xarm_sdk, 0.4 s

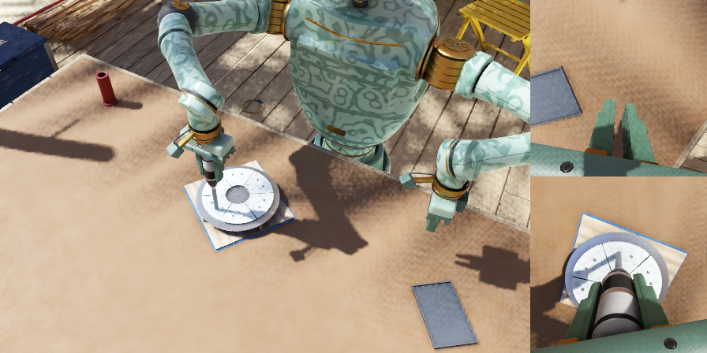R 596 -136 176, 1 2 -100, 1 -100 -2, 33. L 433 350 122, 0 1 -100, -99 -15 0, 10. Base. Camera 1157 340 976, -57 -34 -75, -51 86 0
right.set_servo_cartesian([596.0, -136.1, 176.0, -179.1, -0.5, 0.4])
right.set_gripper_position(252)
left.set_servo_cartesian([433.3, 350.0, 121.9, 179.9, 0.3, -81.5])
left.set_gripper_position(80)
base.move(0.0, 0.0, 0.0)

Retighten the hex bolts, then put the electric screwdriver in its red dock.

right.set_servo_cartesian([594.2, -117.2, 187.1, -179.5, -0.1, 0.4])
right.set_gripper_position(175)
left.set_servo_cartesian([432.4, 350.0, 122.2, 180.0, 0.3, -81.5])
